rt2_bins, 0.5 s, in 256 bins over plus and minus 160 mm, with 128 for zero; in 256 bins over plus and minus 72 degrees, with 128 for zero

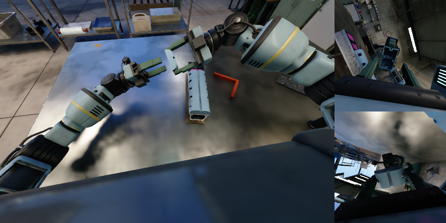R 569 -95 950, -1 92 -39, -85 -22 -48, 76. L 566 -49 941, 0 -94 33, -49 29 82, 66. Base. Camera 209 -12 1204, 51 -9 -85, -17 -99 0

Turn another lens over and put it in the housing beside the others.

0 150 85 114 80 108 152 102 122 186 119 171 127 128 230 128 128 128
